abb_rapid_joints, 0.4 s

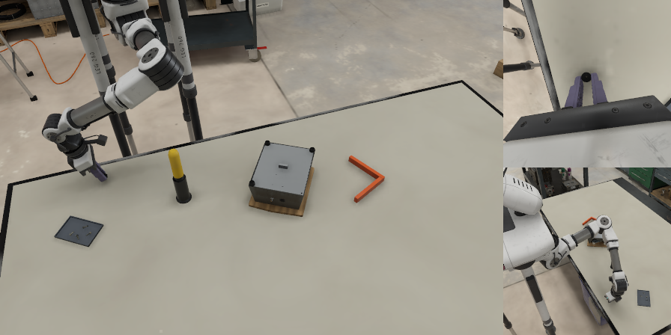R joints -13 99 116 123 90 77 -22, 520 -205 21, -2 26 -97, 100 8 0, 17. Torso joints 638. Base. Camera 1526 21 954, -67 18 -72, 30 95 -4
MoveAbsJ [-13.4,99.4,115.8,123.0,90.2,77.3,-21.7], vmax, fine, tool0;
g_MoveTo 16.7;
Set_torso [638.2];
Set_base [0.0,0.0,0.0];

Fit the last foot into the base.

MoveAbsJ [-29.2,105.0,110.9,132.8,89.6,73.6,-18.9], vmax, fine, tool0;
g_MoveTo 0.3;
Set_base [0.0,0.2,0.0];
